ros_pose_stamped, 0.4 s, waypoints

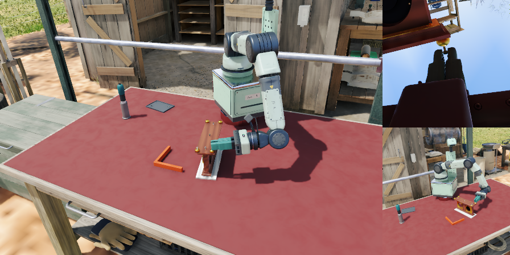R 296 419 158, 94 -33 -10, 34 94 1, 6. Camera 602 1270 760, -22 -84 -50, -95 29 -7
pose: {position: {x: 0.2959, y: 0.4189, z: 0.1585}, orientation: {x: 0.130, y: 0.728, z: -0.110, w: 0.664}}
gripper: {position: 0.0060}

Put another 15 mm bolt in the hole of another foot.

pose: {position: {x: 0.2959, y: 0.4189, z: 0.1550}, orientation: {x: 0.126, y: 0.727, z: -0.114, w: 0.666}}
gripper: {position: 0.0000}
